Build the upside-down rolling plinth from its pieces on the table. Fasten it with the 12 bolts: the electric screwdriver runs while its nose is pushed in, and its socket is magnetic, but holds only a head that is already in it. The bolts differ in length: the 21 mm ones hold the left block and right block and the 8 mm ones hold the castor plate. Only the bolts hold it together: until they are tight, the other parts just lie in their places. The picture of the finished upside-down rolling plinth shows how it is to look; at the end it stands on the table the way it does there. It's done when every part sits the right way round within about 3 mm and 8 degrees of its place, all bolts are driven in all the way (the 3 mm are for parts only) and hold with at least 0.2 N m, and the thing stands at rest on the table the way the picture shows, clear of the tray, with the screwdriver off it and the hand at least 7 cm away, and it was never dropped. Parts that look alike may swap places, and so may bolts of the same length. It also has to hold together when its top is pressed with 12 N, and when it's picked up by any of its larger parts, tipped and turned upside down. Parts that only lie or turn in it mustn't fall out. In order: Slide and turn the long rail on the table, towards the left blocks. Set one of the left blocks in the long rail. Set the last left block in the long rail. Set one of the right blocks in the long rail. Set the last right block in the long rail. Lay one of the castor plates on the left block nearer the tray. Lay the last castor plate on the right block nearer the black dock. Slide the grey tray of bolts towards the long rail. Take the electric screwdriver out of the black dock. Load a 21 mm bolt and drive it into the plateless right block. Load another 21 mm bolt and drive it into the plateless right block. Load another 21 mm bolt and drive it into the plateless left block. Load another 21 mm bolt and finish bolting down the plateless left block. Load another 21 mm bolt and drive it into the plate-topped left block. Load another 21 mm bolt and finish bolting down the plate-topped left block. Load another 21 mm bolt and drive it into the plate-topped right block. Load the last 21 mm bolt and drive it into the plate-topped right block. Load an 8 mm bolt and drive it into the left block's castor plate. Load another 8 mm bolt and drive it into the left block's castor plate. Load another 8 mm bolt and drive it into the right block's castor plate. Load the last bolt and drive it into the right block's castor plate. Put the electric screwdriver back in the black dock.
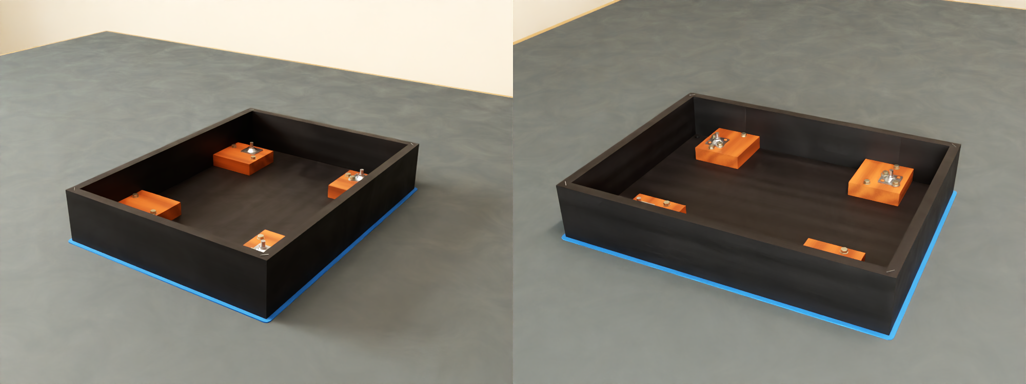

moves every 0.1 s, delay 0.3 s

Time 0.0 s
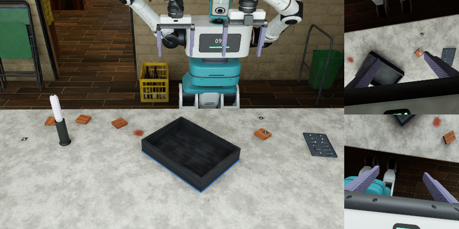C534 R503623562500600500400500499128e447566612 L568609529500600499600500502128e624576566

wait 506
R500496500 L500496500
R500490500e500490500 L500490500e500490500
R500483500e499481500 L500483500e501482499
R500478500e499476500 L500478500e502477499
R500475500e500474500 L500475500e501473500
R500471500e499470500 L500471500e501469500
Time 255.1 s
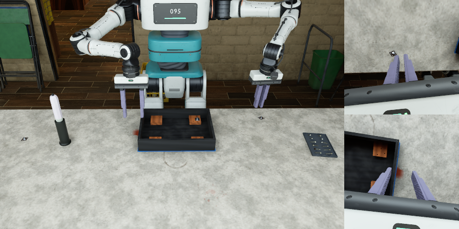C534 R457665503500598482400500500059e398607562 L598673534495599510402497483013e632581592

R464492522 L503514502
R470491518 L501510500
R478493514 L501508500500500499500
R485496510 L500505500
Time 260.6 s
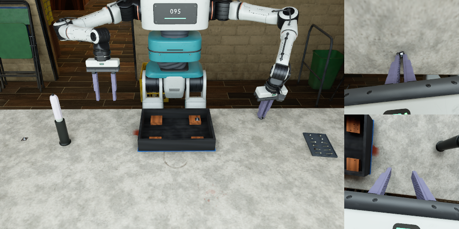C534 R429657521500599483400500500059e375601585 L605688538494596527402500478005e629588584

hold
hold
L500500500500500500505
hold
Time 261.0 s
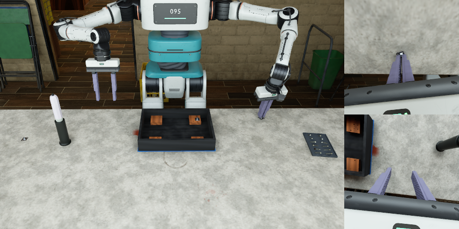C534 R429657521500599483400500500059e375601585 L605688538494596527402500478004e629588584

hold
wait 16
L500493500
L499484499
L495482497499496499500
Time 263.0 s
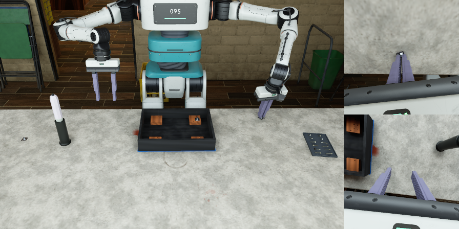C534 R429657521500599483400500500059e375601585 L605688538494596527402500478005e629588584

L490486494499490498500
L485490491499485497500
L482494490498483496500
L481496489497482496500
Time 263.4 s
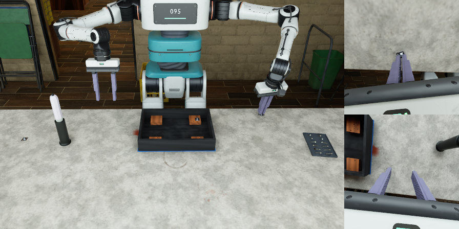C534 R429657521500599483400500500059e375601585 L602682537494597525404501471005e630586586

L482497488497482497500e494495491
L482497488497482497500
L481497488497481497500
L482497489497481497500
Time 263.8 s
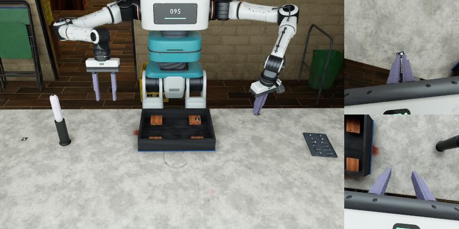C534 R429657521500599483400500500059e375601585 L594679532494598520416505446005e627584582

L482496489498482498500
L481496488498482498500
L481497488498482498500
L482497489497482498500e492495491
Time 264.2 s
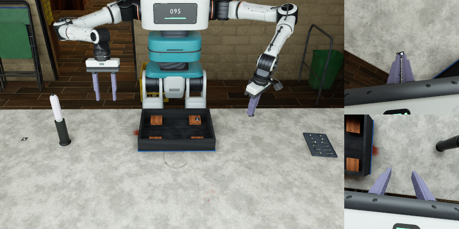C534 R429657521500599483400500500059e375601585 L586678527493599514435506424005e625583578

L482496489497481499500
L481496489497481499500
L481496488498482499500
L481496488498482499500
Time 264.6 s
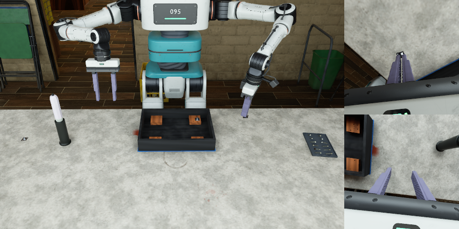C534 R429657521500599483400500500059e375601585 L578676522493599508459504409005e621581574

L482497489498481500500
L482497489497481500500e490495491
L482497489497481500500
L481496489497482500500
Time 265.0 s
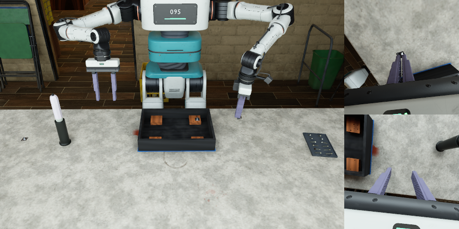C534 R429657521500599483400500500059e375601585 L570675517493600503487502401005e617581570

L481496488498482501500
L482497488498481501500
L482497489498481501500
L482497489497482501500e488495491
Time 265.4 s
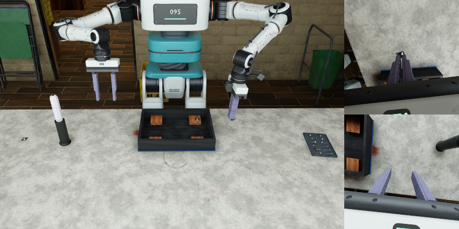C534 R429657521500599483400500500059e375601585 L561673512492600497516498401005e612579566

L482496489497482501500
L482497489497481502500
L482497488498481503500
L481496488498482503500
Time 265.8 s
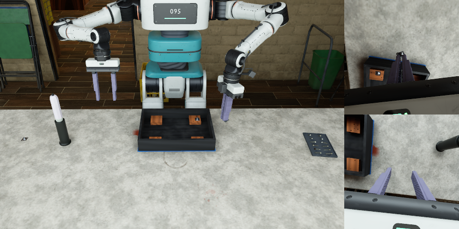C534 R429656521500599483400500499059e375601585 L554672508493599492540495409005e608578563

L481496489497482502500e484495492
L481496488497482502500
L482495488498482503500
L482495488498482504500
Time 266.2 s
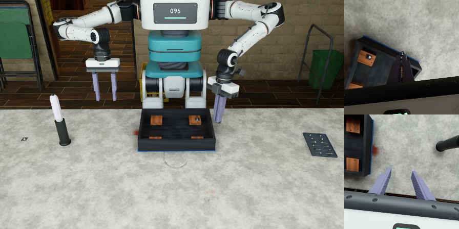C534 R429657521500599483400500500059e375601585 L546670503492599486565494424005e603577559

R500500500 L482497489497482504500
L481497489497482504500
L482497488498482504500e483497493
L484503487498483504500
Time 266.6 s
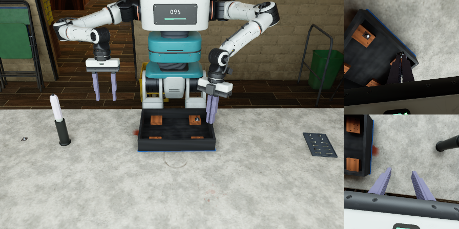C534 R429657521500599483400500500059e375601585 L537669497493598481584496446005e596576556

L485512486497485504500
L491521487498490502500
L496524489
L499520493
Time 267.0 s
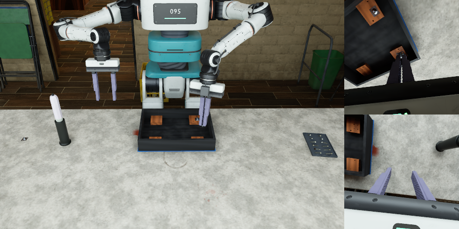C534 R429657521500599483400500500059e375601585 L529669492493597475596499470005e589576553

L500514496
L500509497
L500506498
hold
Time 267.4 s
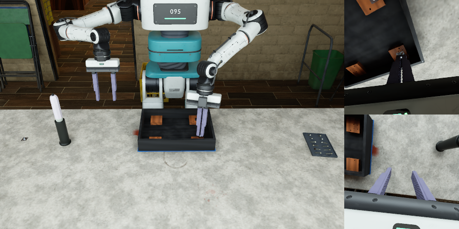C534 R429657521500599483400500500059e375601585 L528678488493596474597500476005e583582550

hold
hold
hold
hold
hold
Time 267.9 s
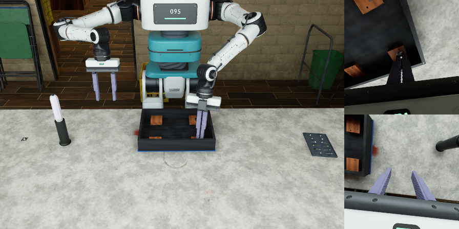C534 R429657521500599483400500500059e375601585 L528680487493596474597500476005e582585550

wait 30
L500501500
L500503501499500500500
L500504501
L501503500
L500503500
L500503500
hold
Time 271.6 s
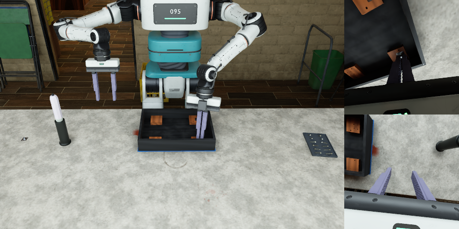C534 R429657521500599483400500500059e375601585 L528682487494596473597500476005e583585550

L500501500
hold
hold
hold
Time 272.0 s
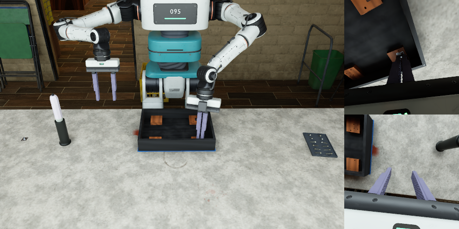C534 R429657521500599483400500500059e375601585 L528683487493596473597500476005e583585550

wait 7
L500501500500500500490
L500500500
L500500500500500500515
L500500500500500501507
hold
L500499500500500500500
hold
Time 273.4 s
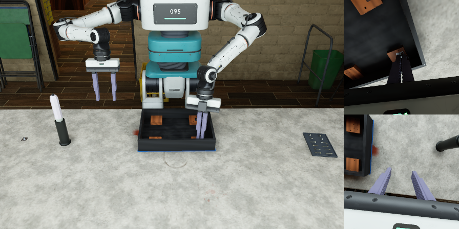C534 R429657521500599483400500500059e375601585 L528683487493596473597500476014e583586550

hold
hold
hold
hold
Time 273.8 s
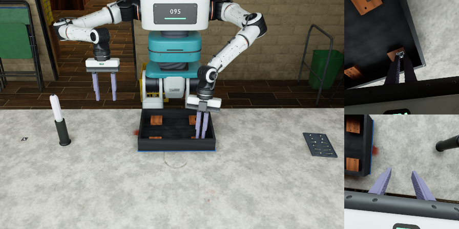C534 R429657521500599483400500500059e375601585 L528682487493596473597500476011e583585550

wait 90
R500500500500500500460
R493501498500501500460 L500494501e500493500
R485503495500503501460 L500486502
R474507493499507502500 L501476504
R465509490498509502464 L503470506
R459509488497511502500 L513470512
R454510486497512502500 L526476519e530479515
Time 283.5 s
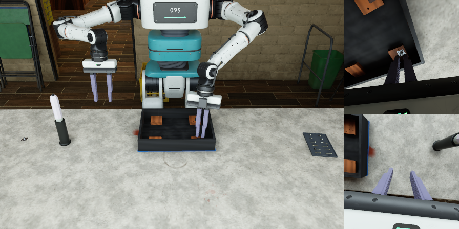C534 R424658519499599483400499503039e375600586 L528678488493596473597500476011e583583550

R453511486497512503500 L534483523
R453511486496512503500 L537489526
R453511486496513502500 L538491527
R453511486496513502500 L538492527e536492527
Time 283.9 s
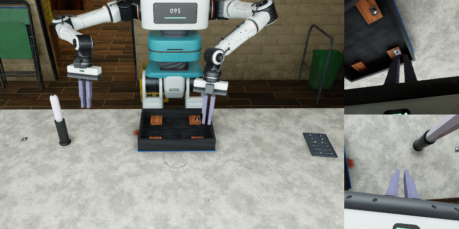C534 R405662513493598480402497520013e372600592 L536666494493596472597500476011e593574554

R453511485496512503500 L539493526
R453512486495512503500 L539493526
R453512486495512502500 L538492526e535507536
R453511486495512502500 L538492526
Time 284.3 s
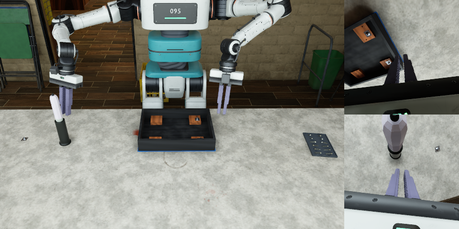C534 R384667507485596477408495539013e371600595 L552662506493596472597501476011e610570566

R454511485495512502500 L534493523
R454511485494511502500 L529493519
R456510486494511502500 L522496514
R459509487495510502500 L515497510
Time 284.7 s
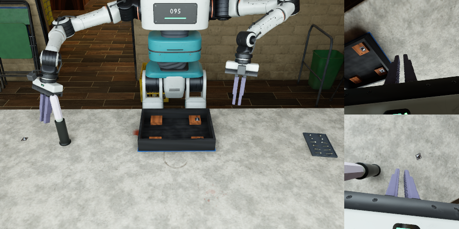C534 R362673501478594474417496556013e371601594 L569658518492596472597501476011e626572582

R470512489496507502500 L508499506
R483515493497505501500
R493514496
R498511498
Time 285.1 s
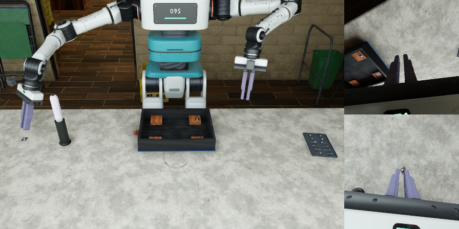C534 R342678495472591471428499569013e375605588 L578656524493596472597501476011e633575595

R500508500
R501505500
R501502500
hold
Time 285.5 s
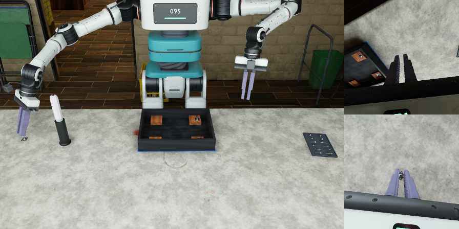C534 R340683494471591471429500571013e377607586 L578656524493596473597500476011e633575594

R500500500
hold
hold
hold
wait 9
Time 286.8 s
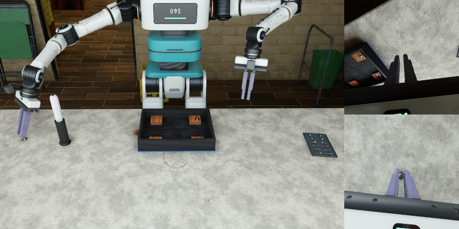C534 R340684494471591471429500571013e377608586 L578656524493596473597500476011e633575594

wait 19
R500504500
R500508500
R500509500
R499506500
R499504500
R500503500
R500502500
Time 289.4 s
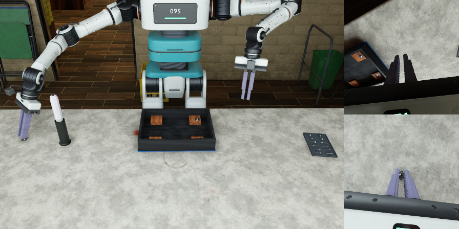C534 R340686494471591471429500571013e377609586 L578656524493596473597500476011e633575594

hold
hold
R500500500500500500496
hold
